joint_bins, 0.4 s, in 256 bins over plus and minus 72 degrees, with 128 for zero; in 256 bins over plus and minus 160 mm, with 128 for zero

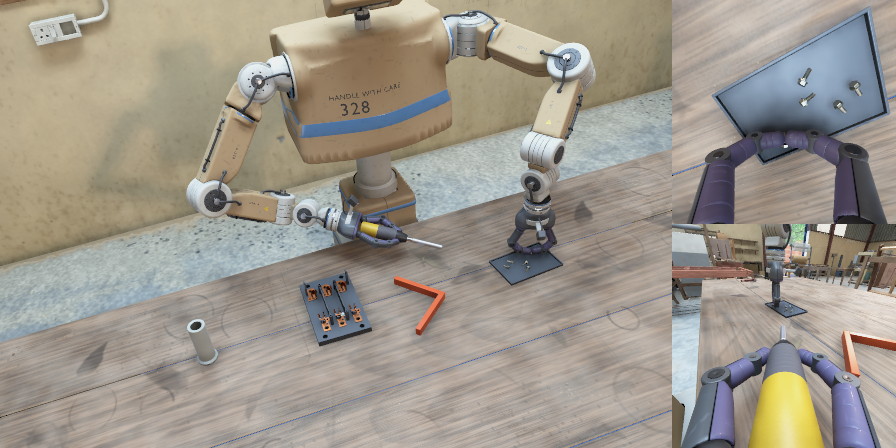R joints 31 43 -113 114 41 -4 116, 255 -39 62, 50 83 -25, 86 -51 1, 26, tips 0 -22 145, 0 21 146. L joints 90 27 -127 88 -53 1 -139, 398 269 1, -1 0 -100, -34 -94 0, 0, tips 0 9 129, 0 -7 129. Torso joints 495. Base. Camera 1372 -416 1025, -78 16 -61, 29 95 -12

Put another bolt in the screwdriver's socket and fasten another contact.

128 128 128 128 128 128 128 22 128 128 128 128 128 128 127 125 137 134 120 124 161 0 128 127 128 128 129 128 128 128 128 128
